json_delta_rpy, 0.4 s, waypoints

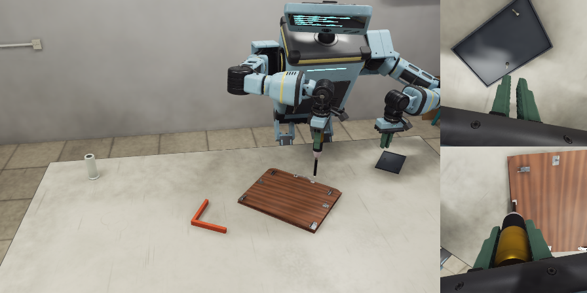R 511 -122 200, 0 1 -100, 87 -50 -1, 35. L 360 222 72, 0 -6 -100, 11 -99 6, 10. Base. Camera 1791 -573 995, -85 6 -52, 8 100 -3

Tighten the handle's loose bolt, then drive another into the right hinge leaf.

{"right": {"position": {"x": 0.1, "y": 0.1, "z": 0.9}, "grip": 0.23}, "left": {"position": {"x": -8.3, "y": 10.6, "z": -26.6}, "rotation": {"roll": 3.1, "pitch": 0.2, "yaw": 3.6}}, "base": {"forward": 0.1, "left": -0.2, "turn_left": 0.0}}
